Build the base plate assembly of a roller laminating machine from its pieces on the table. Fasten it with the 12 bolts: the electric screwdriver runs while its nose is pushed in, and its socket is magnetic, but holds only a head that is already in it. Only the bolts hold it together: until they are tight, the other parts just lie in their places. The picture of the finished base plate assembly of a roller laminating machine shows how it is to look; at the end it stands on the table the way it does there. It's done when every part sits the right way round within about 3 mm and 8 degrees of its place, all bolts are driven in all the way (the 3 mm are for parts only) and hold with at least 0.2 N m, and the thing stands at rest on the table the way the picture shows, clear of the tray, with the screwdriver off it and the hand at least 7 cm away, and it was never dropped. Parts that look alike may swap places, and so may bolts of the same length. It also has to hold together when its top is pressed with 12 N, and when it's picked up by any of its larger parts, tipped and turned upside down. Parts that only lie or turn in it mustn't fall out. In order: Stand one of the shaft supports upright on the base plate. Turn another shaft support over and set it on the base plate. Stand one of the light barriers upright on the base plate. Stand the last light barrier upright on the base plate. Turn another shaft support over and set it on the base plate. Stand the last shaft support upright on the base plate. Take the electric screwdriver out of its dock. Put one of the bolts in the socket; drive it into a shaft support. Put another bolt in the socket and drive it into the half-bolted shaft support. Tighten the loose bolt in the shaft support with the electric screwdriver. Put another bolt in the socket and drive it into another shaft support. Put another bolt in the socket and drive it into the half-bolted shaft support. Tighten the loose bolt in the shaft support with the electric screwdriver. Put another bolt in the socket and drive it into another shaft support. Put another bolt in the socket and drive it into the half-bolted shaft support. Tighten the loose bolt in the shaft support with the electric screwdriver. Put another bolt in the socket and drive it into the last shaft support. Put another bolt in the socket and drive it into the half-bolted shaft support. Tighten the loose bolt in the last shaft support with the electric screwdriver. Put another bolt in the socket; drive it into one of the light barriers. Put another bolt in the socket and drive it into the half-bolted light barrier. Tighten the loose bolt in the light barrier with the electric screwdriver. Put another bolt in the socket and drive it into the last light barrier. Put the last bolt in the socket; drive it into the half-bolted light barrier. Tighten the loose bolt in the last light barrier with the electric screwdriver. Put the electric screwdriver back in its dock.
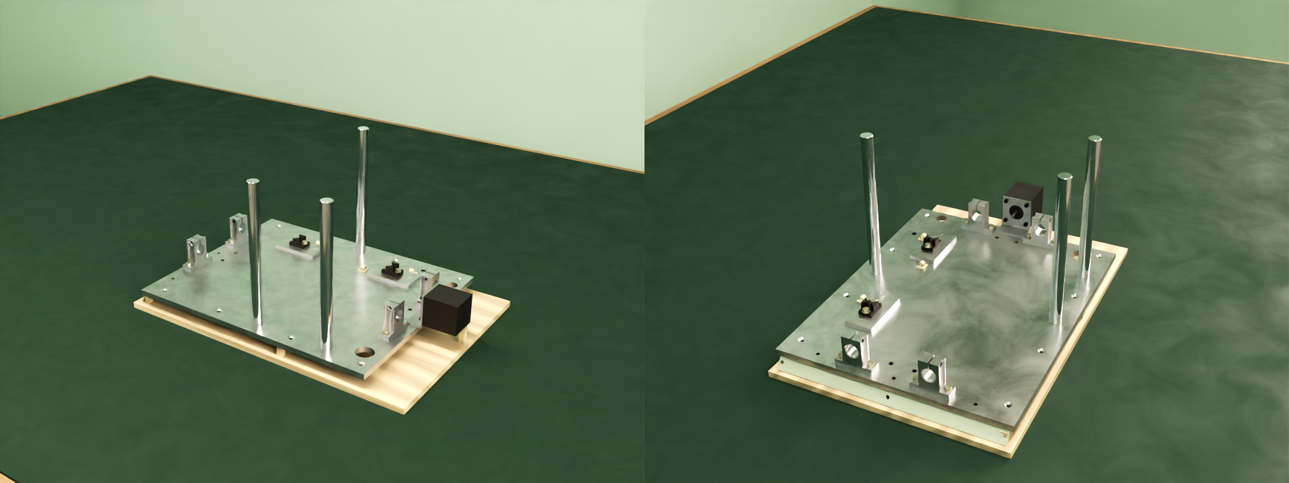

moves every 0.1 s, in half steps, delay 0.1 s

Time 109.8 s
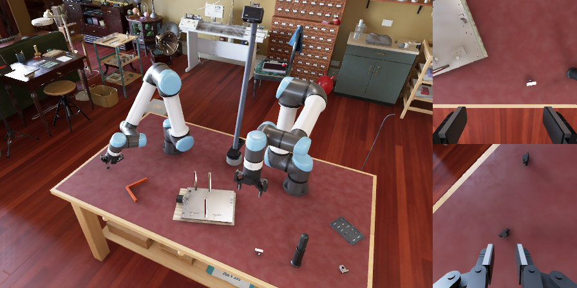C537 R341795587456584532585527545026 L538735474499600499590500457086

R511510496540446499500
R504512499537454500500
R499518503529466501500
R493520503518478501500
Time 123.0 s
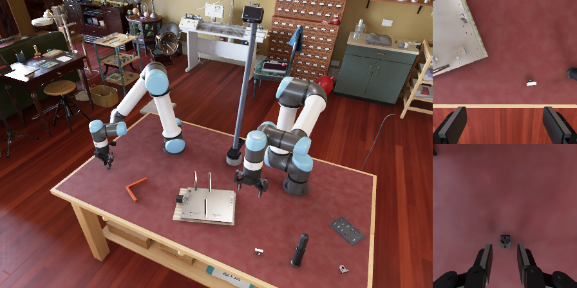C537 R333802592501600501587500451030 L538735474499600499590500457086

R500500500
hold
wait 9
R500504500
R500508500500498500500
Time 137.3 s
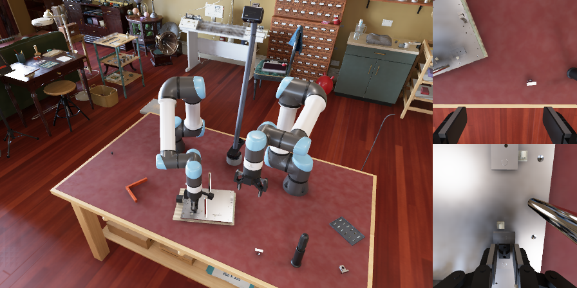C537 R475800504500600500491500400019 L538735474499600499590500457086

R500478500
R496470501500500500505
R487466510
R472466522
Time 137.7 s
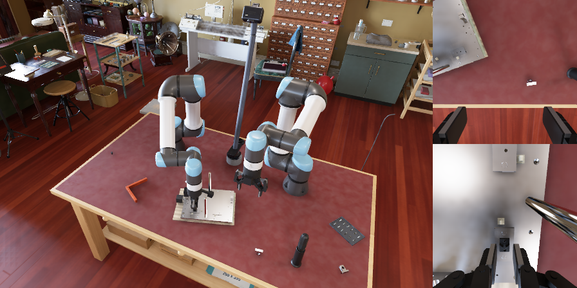C537 R475796504500600500491500400026 L538735474499600499590500457086

R457466537
R442470549500502500508
R431474558
R423480566501500502506
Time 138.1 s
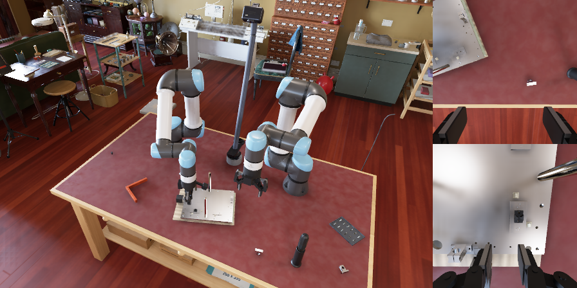C537 R466789512501600500490500400031 L538735474499600499590500457086

R423482566
R421482566503500501507
R423484566
R423486566503500501506
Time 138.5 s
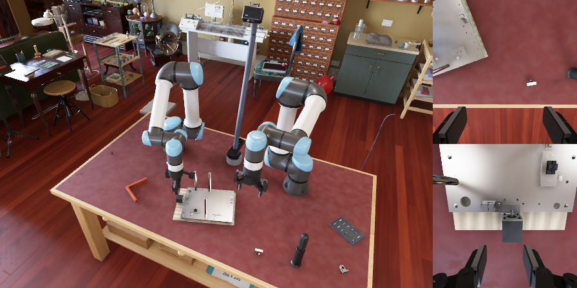C537 R448784526500600499490499400043 L538735474499600499590500457086

R421490566
R423492566501500502507
R423492566
R422492564501500502506
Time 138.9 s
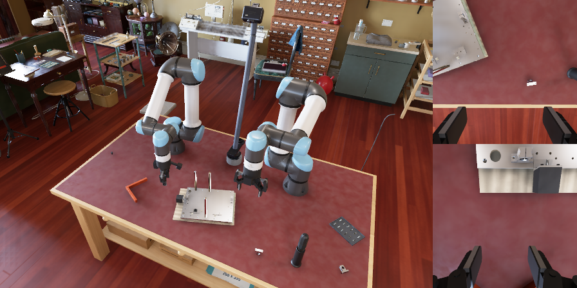C537 R431782541501600499490499400055 L538735474499600499590500457086

R418492565
R421494566503500501507
R419496567
R419498565503500501506
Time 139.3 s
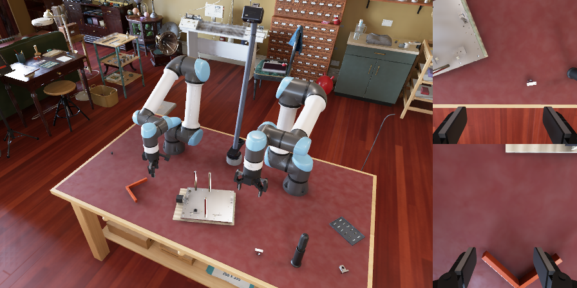C537 R414780555501600499490499400066 L538735474499600499590500457086

R419498565
R418500570501500502506
R418502570
R419502565503502501506
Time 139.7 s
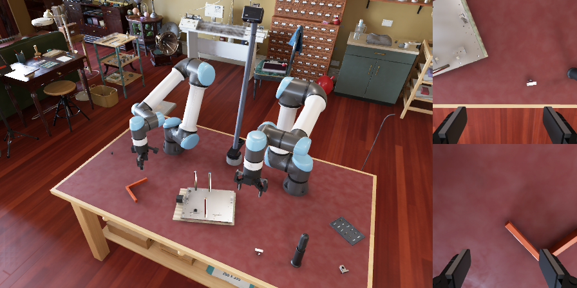C537 R396780571501600499490499400077 L538735474499600499590500457086

R418504565
R420506564
R417508568
R419508567
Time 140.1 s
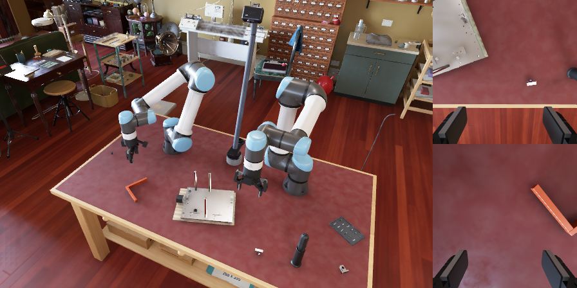C537 R378781585501600499490499401083 L538735474499600499590500457086

R417510568
R417512568
R422514564
R423514566
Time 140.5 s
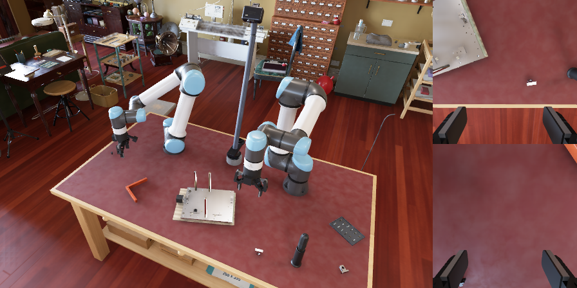C537 R361783600501600499490500401083 L538735474499600499590500457086

R421516566
R419516567
R421520566
R424522563
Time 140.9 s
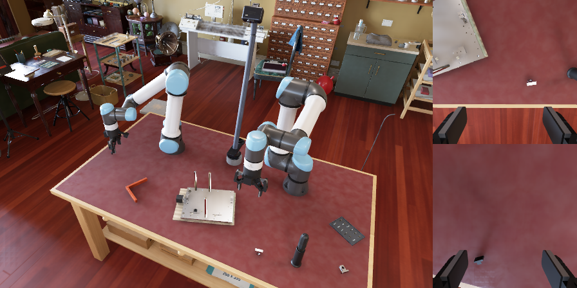C537 R344787615501600500490500401083 L538735474499600499590500457086

R431522558
R440518550501500504500
R458512534
R473508519
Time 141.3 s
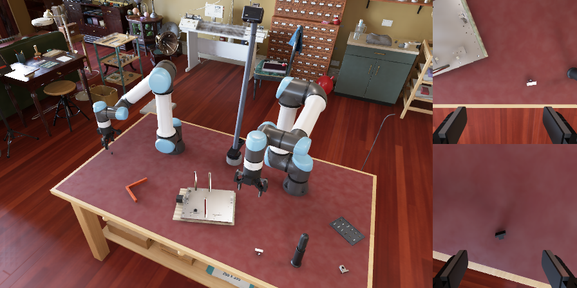C537 R329791628501600500490500401083 L538735474499600499590500457086

R487504510
hold
R498498501
hold
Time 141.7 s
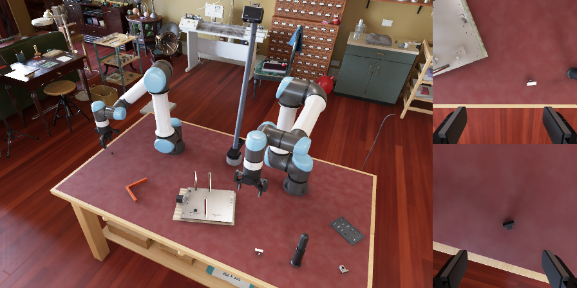C537 R326792631500600500490500401083 L538735474499600499590500457086

hold
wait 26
R500500500500500500496
R499500498500498496500
R496502495500496489479
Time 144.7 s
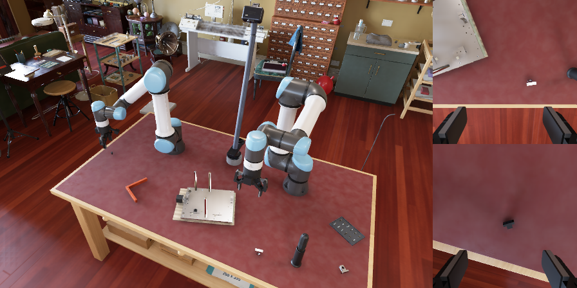C537 R325792631500600500490500401083 L538735474499600499590500457086

R490504496500494478500
R484504493500490468481
R479506491502486456500
R477508490502482447488
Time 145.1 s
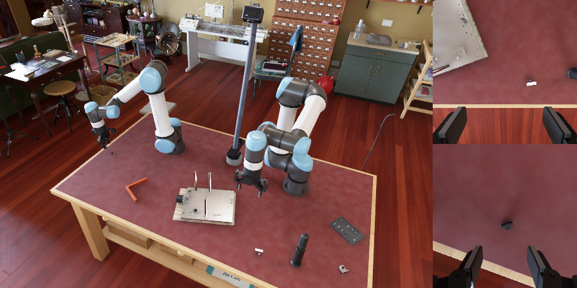C537 R323793629515599501495502400039 L538735474499600499590500457086

R478512489501482444500
R478516489501480444500
R484518493501482448497
R494520496501486459500
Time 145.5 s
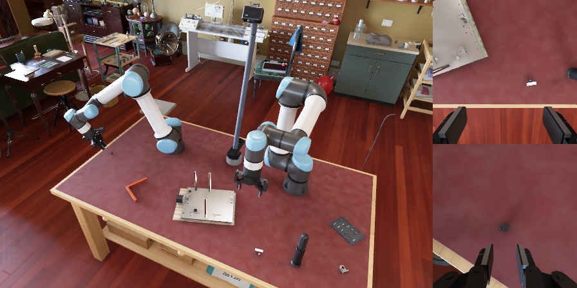C537 R318795627552585508510503401028 L538735474499600499590500457086

R504520499502490473500
R508518499500496485500
R509514501499498492500
R507510501
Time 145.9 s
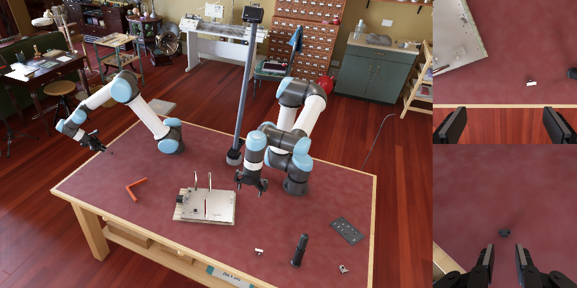C537 R319799626569571513518500402026 L538735474499600499590500457086

R504504500
hold
hold
hold
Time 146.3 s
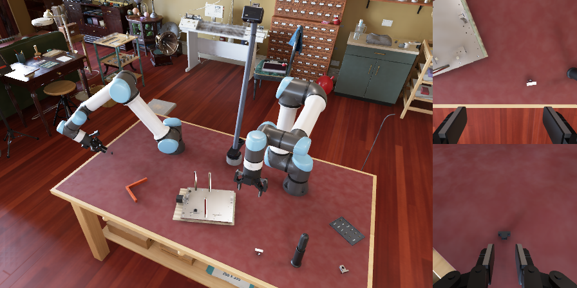C537 R320801627570571513518500402026 L538735474499600499590500457086

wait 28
R503502501
R505506502502500499500
R510510503
R514516503
R517518504
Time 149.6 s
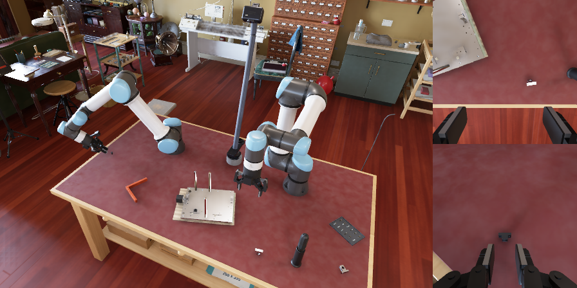C537 R321802627570570513518500402026 L538735474499600499590500457086

R519518503
R514514503
R510508503501500502483
R504504500
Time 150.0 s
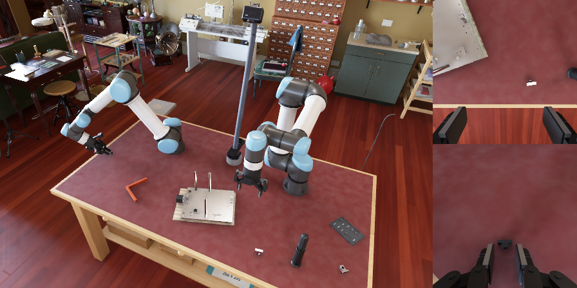C537 R324806628570570513518500402026 L538735474499600499590500457086

hold
hold
R500502500500500500495
hold
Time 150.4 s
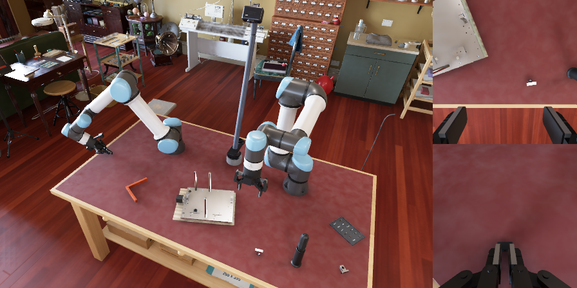C537 R325806628570570513518501402008 L538735474499600499590500457086

hold
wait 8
R500498500
R500494500
R500488500501500502500
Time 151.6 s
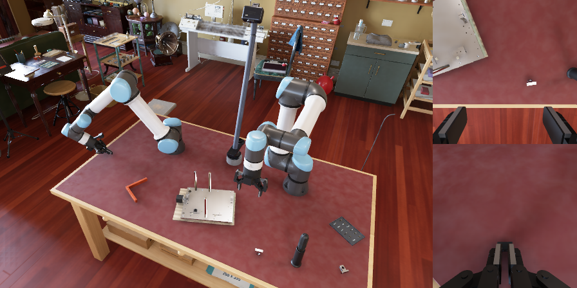C537 R325806628570570514518501402007 L538735474499600499590500457086

R502482499500500506500
R504480499503502518500
R504484500507506534500
R506490500512508551500
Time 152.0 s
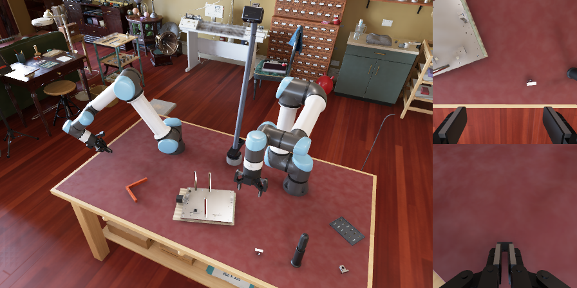C537 R325802628563577514517504401007 L538735474499600499590500457086

R508496499514512568500
R510498498514514576500
R511500500511516582500
R509500501510516582500
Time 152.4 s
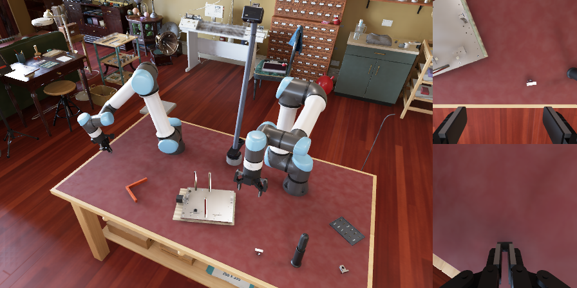C537 R327801628520596518501518402007 L538735474499600499590500457086

R511500500506518579500
R511500500501518577500
R509500501500516569500
R509502501499514563500
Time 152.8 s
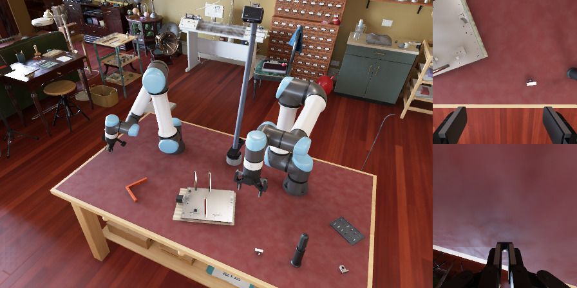C537 R329801628467592521477514404007 L538735474499600499590500457086

R508506499498512555500
R506510500497510546500
R503514501498506531500
R501518502499502518500
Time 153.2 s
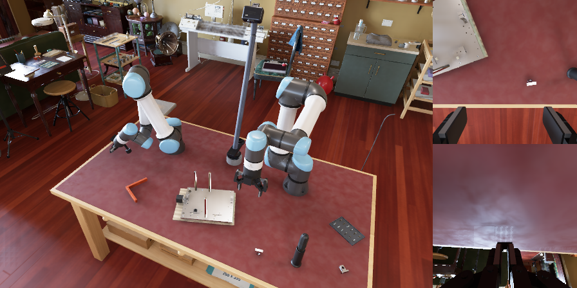C537 R331802627438575524466502406007 L538735474499600499590500457086

R500516500501500508500
R498512501
R498506501
hold
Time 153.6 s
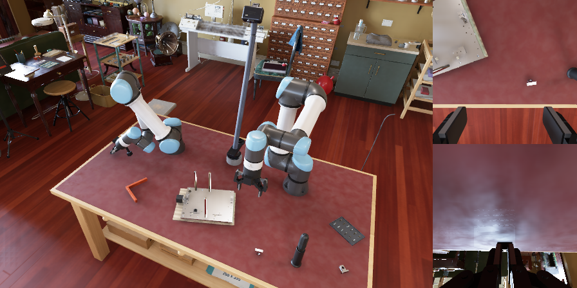C537 R331805627434571524465500406007 L538735474499600499590500457086

hold
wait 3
R500502500
R500504500
R500506500
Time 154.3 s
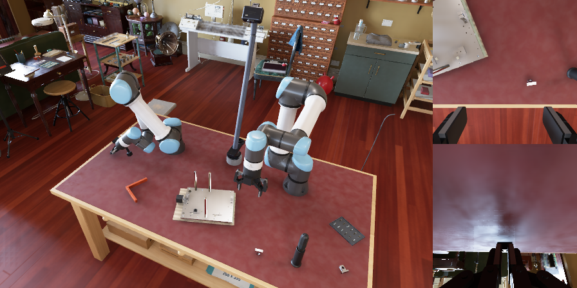C537 R331805627434571524465500406007 L538735474499600499590500457086

R500508500
R500506500
R500506500
hold
